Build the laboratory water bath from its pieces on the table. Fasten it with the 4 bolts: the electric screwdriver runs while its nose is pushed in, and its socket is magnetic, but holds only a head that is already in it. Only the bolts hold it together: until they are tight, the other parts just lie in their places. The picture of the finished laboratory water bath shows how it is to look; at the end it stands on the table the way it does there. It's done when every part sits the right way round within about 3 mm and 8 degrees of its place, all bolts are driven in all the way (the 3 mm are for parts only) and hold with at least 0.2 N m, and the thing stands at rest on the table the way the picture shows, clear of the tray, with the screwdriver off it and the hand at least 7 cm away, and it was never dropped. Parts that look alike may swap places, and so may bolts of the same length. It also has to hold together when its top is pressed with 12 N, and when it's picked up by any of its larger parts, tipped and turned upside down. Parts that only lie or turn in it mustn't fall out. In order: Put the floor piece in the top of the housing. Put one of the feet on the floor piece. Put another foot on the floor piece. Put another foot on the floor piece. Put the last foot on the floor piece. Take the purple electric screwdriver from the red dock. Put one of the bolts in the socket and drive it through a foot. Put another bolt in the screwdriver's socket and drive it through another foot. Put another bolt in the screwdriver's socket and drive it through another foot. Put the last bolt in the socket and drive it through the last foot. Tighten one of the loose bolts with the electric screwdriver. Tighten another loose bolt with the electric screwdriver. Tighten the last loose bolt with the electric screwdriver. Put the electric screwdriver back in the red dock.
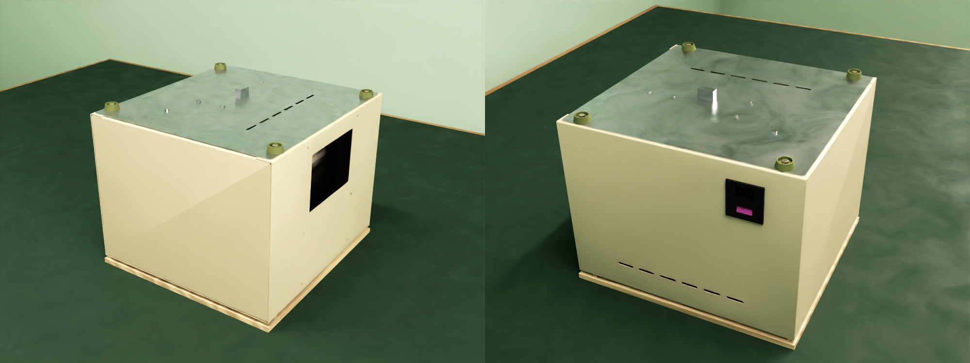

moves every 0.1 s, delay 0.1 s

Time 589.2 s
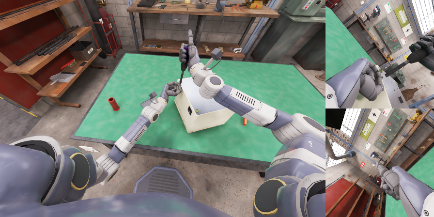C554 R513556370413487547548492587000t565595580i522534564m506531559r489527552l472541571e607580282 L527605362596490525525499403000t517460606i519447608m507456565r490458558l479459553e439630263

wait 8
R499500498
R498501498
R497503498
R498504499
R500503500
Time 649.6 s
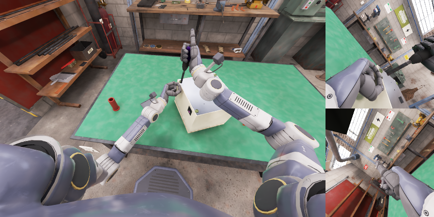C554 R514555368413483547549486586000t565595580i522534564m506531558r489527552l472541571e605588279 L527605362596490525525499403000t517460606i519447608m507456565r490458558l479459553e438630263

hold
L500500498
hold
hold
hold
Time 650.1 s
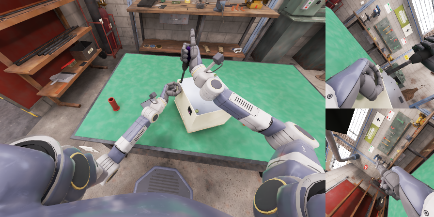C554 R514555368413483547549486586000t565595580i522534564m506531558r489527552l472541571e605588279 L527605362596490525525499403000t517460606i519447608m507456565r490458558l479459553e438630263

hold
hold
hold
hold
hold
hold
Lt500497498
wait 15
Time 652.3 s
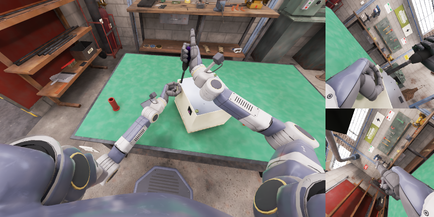C554 R514555368413483547549486586000t565595580i522534564m506531558r489527552l472541571e605588279 L527605362596490525525499403000t517460606i519447608m507456565r490458558l479459553e438630263

hold
hold
hold
hold
Li501503498
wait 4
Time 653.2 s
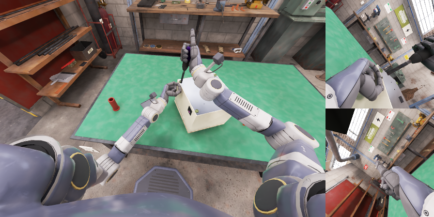C554 R514555368413483547549486586000t565595580i522534564m506531558r489527552l472541571e605588279 L527605362596490525525499403000t517460606i519447608m507456565r490458558l479459553e438630263

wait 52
Lt499497498
hold
hold
hold
hold
hold
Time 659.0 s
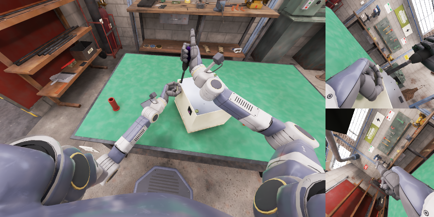C554 R514555368413483547549486586000t565595580i522534564m506531558r489527552l472541571e605588279 L527605362596490525525499403000t516460606i519447608m507456565r490458558l479459553e438630263

hold
hold
Lt501497499
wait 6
R499500498
R499502497
R499503496 Lt501497498
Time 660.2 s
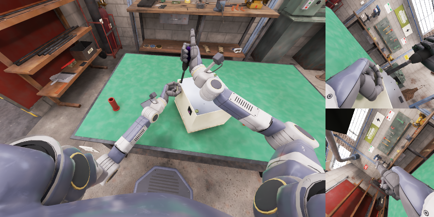C554 R514555368413483547549486586000t565595580i522534564m506531558r489527552l472541571e605588279 L527605362596490525525499403000t516460606i519447608m507456565r490458558l479459553e438630263

R499503497
R499504498
R499505499 Li500502499
R500503499
R500501499
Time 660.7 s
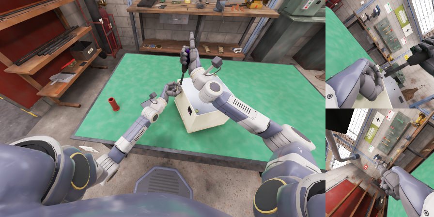C554 R514557368413483547549486586000t565595580i522534564m506531558r489527552l472541571e604591278 L527605362596490525525499403000t517460606i519447608m507456565r490458558l479459553e438630263

R500501499
hold
R500500499
R500500499
R500501499
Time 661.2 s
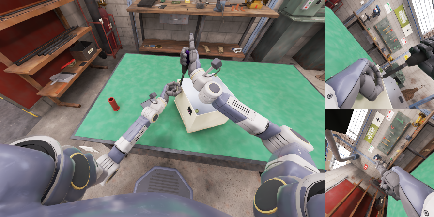C554 R514558368413483547549486586000t565595580i522534564m506531558r489527552l472541571e604592277 L527605362596490525525499403000t517460606i519447608m507456565r490458558l479459553e438630263

hold
R499500498
R499500498
R499500499
hold
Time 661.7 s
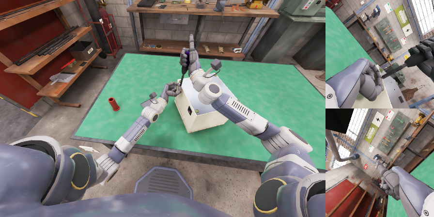C554 R514559368413483547549486586000t565595580i522534564m506531558r489527552l472541571e604593277 L527605362596490525525499403000t517460606i519447608m507456565r490458558l479459553e438630263

R500501499
hold
R500499499
R499499499
hold
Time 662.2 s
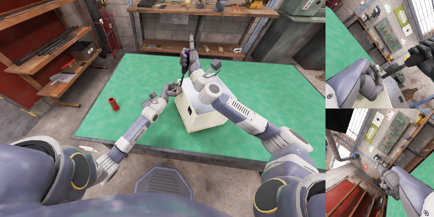C554 R514559368413483547549486586000t565595580i522534564m506531558r489527552l472541571e604592277 L527605362596490525525499403000t517460606i519447608m507456565r490458558l479459553e438630263

hold
hold
hold
hold
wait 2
R499500499
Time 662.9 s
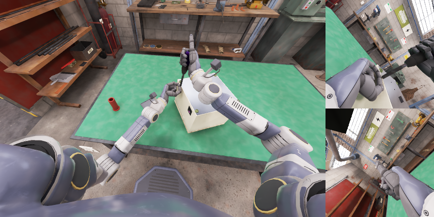C554 R514559368413483547549486586000t565595580i522534564m506531558r489527552l472541571e604592277 L527605362596490525525499403000t517460606i519447608m507456565r490458558l479459553e438630263

R499501499
R500501499
hold
R501500499
hold
R500501500
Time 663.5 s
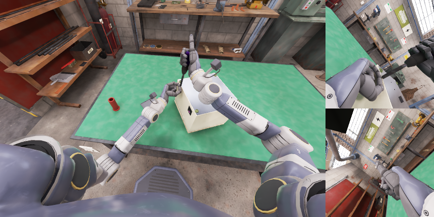C554 R514559368413483547549486586000t565595580i522534564m506531559r489527552l472541571e604592277 L527605362596490525525499403000t517460606i519447608m507456565r490458558l479459553e438630263

R499501501
R499501502
R500500501
R501500499
R502500497
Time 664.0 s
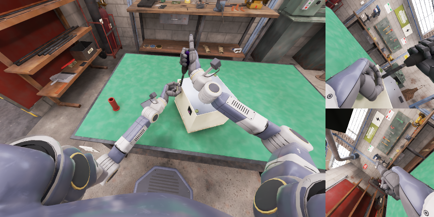C554 R514559369413484547549486586000t565595580i522534564m506531559r489527552l472541571e604592278 L527605362596490525525499403000t517460606i519447608m507456565r490458558l479459553e438630263

R502500497
hold
R500500500
R499500502
hold
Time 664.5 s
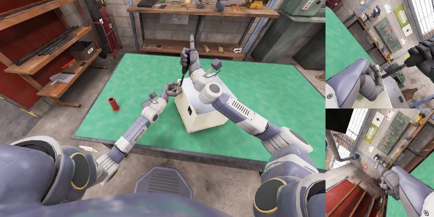C554 R514559368413483547549486586000t565595580i522534564m506531559r489527552l472541571e604593277 L527605362596490525525499403000t517460606i519447608m507456565r490458558l479459553e438630263

hold
R501500499
R502500498
R502500498
hold
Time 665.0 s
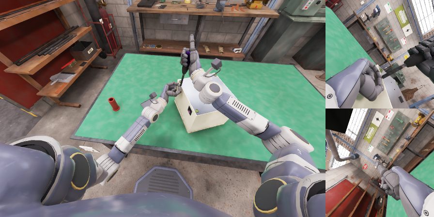C554 R515559368413483547549486586000t565595580i522534564m506531559r489527552l472541571e604592277 L527605362596490525525499403000t517460606i519447608m507456565r490458558l479459553e438630263

R501500500
R500500501
Lt501497499
hold
hold
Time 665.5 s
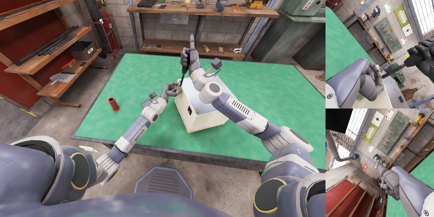C554 R515559369413483547549487586000t565595580i522534564m506531559r489527552l472541571e604592277 L527605362596490525525499403000t517460606i519447608m507456565r490458558l479459553e438630263

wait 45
Li500503498
hold
hold
hold
hold
hold
hold
hold
hold
hold
hold
hold
hold
hold
hold
hold
hold
hold
hold
hold
hold
hold
hold
Lt500497498
hold
hold
hold
hold
hold
hold
hold
hold
hold
hold
hold
hold
hold
hold
hold
hold
hold
hold
hold
hold
hold
hold
hold
R500500499
R499500498
R499500499500504499500
R501501502500512499500
R502501505500517499500
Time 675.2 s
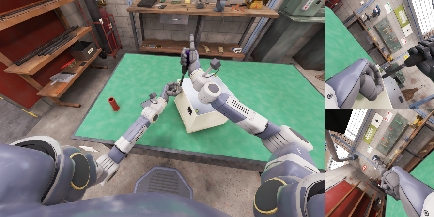C554 R515559369416484551553486584000t565595580i522534564m506531559r489527552l472541571e604592278 L527605362596490525525499403000t517460606i519447608m507456565r490458558l479459553e438630263

R503501506499519499500
R504501506499520499500
R504501505499520499500
R505501505499519499500
R506501504499519499500
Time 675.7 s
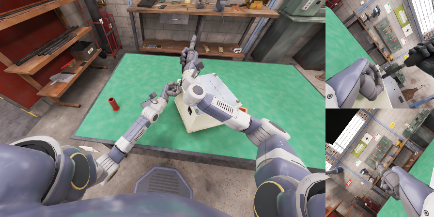C554 R518560373438487578579487560000t565595580i522534564m506531558r489527552l472541571e594594286 L527605362596490525525499403000t517460606i519447608m507456565r490458558l479459553e439630263

R506501504499520499500e474500517
R506501504499520499500
R507501503499520499500 Li501503498
R508501502499520499500e474496514
R504500500500511499500
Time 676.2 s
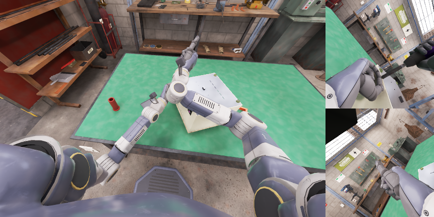C554 R522561376470490595595487528000t565595580i522534564m506531558r489527552l472541571e580594294 L527605362596490525525499403000t517460606i519447608m507456565r490458558l479459553e439630263

R499499497501495500500
R496498495501484500500
R495498495501481500500e527502486
R494498494502480500500
R499499501501500499500l500499498 Lt501497499
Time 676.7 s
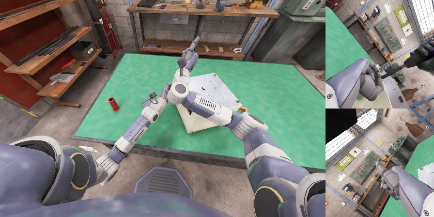C554 R522560375465489593593488534000t566595580i522534564m506531558r489528552l472541571e581595293 L527605362596490525525499403000t517460606i519447608m507456565r490458558l479459553e438630263

R500500499500500499500
Ri500501498
L499499499
hold
hold
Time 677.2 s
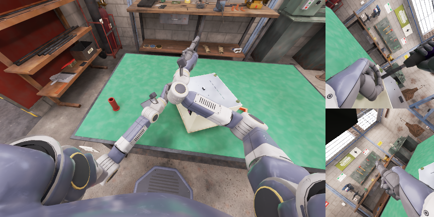C554 R522560376465489593593487534000t565595580i522535564m506531558r489527552l472541571e581595293 L527606362596490525525499403000t517460606i519447608m507456565r490458558l479459553e438630263

hold
hold
hold
hold
hold
hold
hold
hold
hold
hold
hold
Lt501496498i500502499
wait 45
Lt500496497
hold
hold
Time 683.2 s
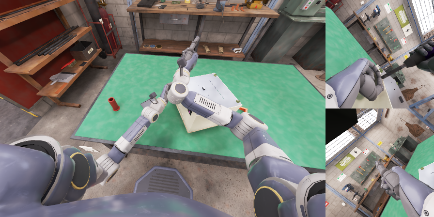C554 R522560376465489593593487534000t565595580i522535563m506531558r489527552l472541571e581595294 L527605362596490525525499403000t517460606i519447608m507456565r490458558l479459553e438630263

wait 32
R499499499
L500499499
R499499498
L500498499
hold
R500498498 L500497499
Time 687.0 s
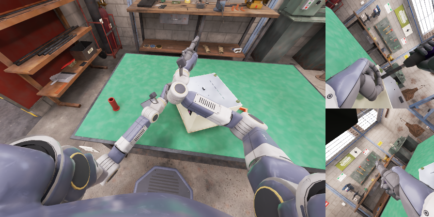C554 R522560376465489593593487534000t565595580i522535563m506531558r489528552l472541571e581595294 L527605362596490525525499403000t517460606i519447608m507456565r490458558l479459553e439630263

R500497498
R500497499
R500495499 L500499499
R500493498 L500500499
R500491498 L500502499
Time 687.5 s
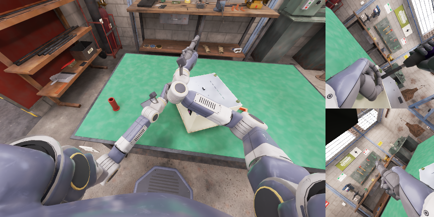C554 R522559376465489593593487534000t565595580i522535563m506531558r489528552l472541571e581594294 L527605362596490525525499403000t517460605i519447608m507456565r490458558l479459553e439630263

R500491498
R500493499 Lt500497499
R500494499 L500500499t501499500i500503498
R500496499499500500500
hold
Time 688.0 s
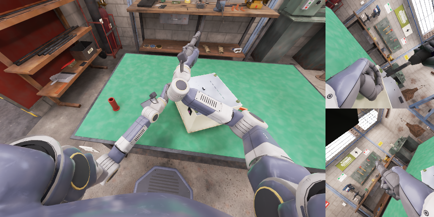C554 R522556376465489593593487534000t565595580i522535563m506531558r489528552l472541570e581593295 L527605362596490525525499403000t517458605i519448607m507456565r490458558l479459553e439630263

Lt501498500
hold
hold
hold
hold
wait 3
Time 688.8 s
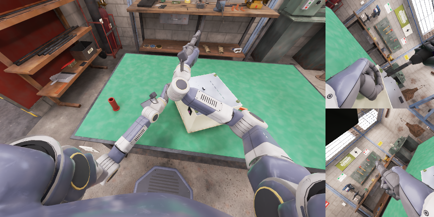C554 R522556376465489593593487534000t565595580i522535563m506531558r489528552l472541570e580593295 L527605362596490525525499403000t517458605i519448607m507456565r490458558l479459553e439630263

hold
hold
hold
hold
hold
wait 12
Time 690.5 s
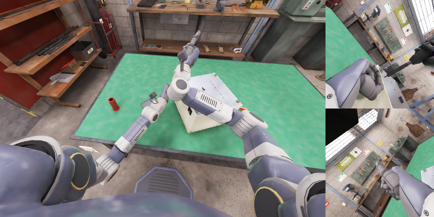C554 R522556376465489593593487534000t565595580i522535563m506531558r489528552l472541570e580593295 L527605362596490525525499403000t517458605i519448607m507456565r490458558l479459553e439630263

hold
hold
hold
hold
hold
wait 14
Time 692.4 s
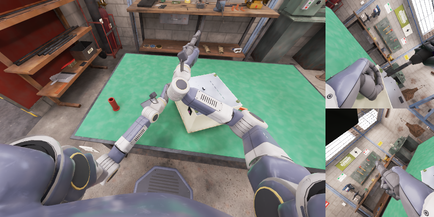C554 R522556376465489593593487534000t565595580i522535563m506531558r489528552l472541570e580593295 L527605362596490525525499403000t517458605i519448607m507456565r490458558l479459553e439630263

hold
hold
hold
hold
hold
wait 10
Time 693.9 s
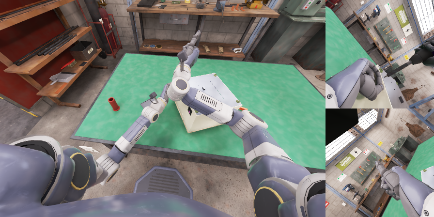C554 R522556376465489593593487534000t565595580i522535563m506531558r489528552l472541570e580593295 L527605362596490525525499403000t517458605i519448607m507456565r490458558l479459553e439630263

hold
hold
hold
hold
hold
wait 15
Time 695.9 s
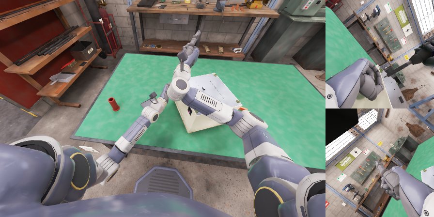C554 R522556376465489593593487534000t565595580i522535563m506531558r489528552l472541570e580593295 L527605362596490525525499403000t517458605i519448607m507456565r490458558l479459553e439630263

hold
hold
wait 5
Lt501502500i500499499m500500502r500501502l500500502
Lt500507501i499494500m500500504r500501505l500501505
Lt500510503i499491501r500502507l500502506
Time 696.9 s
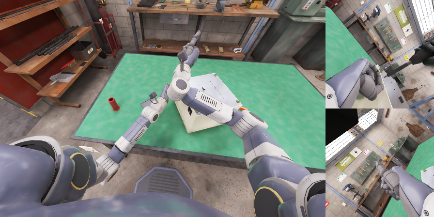C554 R522556376465489593593487534000t565595580i522535563m506531558r489528552l472541570e580593295 L527605362596490525525499403000t517458605i519447607m507456565r490458559l479459553e439630263

Lt500508502i499492501m500502505l500501504
Lt500506502m500502504l500500502
Lt500505501m499500505l500500501
Lt500504500
hold
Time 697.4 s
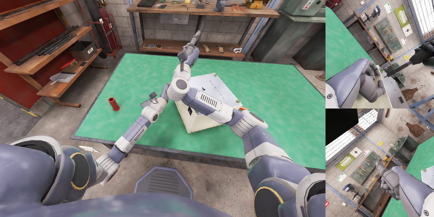C554 R522556376465489593593487534000t565595580i522535563m506531558r489528552l472541570e581593295 L527605362596490525525499403005t518467606i518438608m507458572r490460566l479461559e439630263

hold
hold
hold
Lt500498500i500503499m500500499l500500499
Lt500497499i500504498m500500497r500500497l501500497
hold
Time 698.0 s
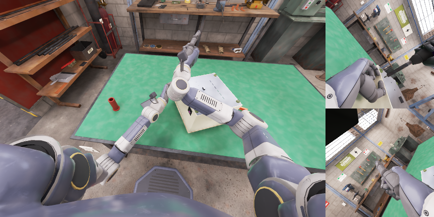C554 R522556376465489593593487534000t565595580i522535563m506531558r489528552l472541570e581593295 L527605362596490525525499403006t518469606i518439608m506457573r490460566l479461559e438630263

Lt500500501i500498500m500500502r500500501l500500501
Lm500500502l500500502
Lm500500502
Li500500501m500499501l500500501
Lt500502501
hold
R500496499500498500500 L496498499500500501500
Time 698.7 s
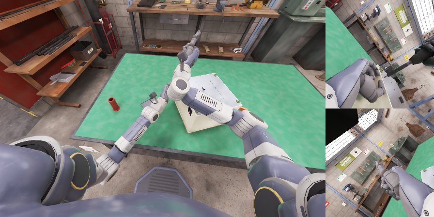C554 R522556376465489593593487534000t565595580i522535563m506531558r489528552l472541570e581593295 L527605362596490525525499403005t518467606i518438608m506456574r490460566l479461559e438630263

R500492499500496500500 L489497499499501504500
R499489499500492500500e512494498 L484494503498502508500
R497488498500488499500 L483490508498503512500t500499500
R496490499500486499500 L485486512498504516500
R495491499500484499500 L487484514497504518500
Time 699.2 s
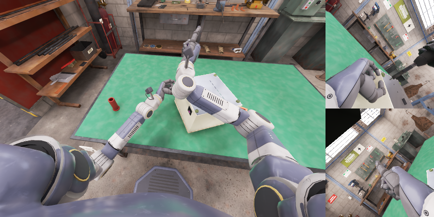C554 R520552376454489588589487544000t565595580i522535563m506531558r489528552l472541570e585591294 L521603364597501523523500403007t518469607i518438608m506456574r490460566l479461560e430627269

R495491499500483499500e523493490 L489484515496504518500
R495492497500482499500 L490484516497504518500
R495493497500483499500e523486491 L491485515497504517500
R494494497501485500500e525471496 L493488513498504515500e482460535
R493495497501487500500e530439500 L494491512498503513500
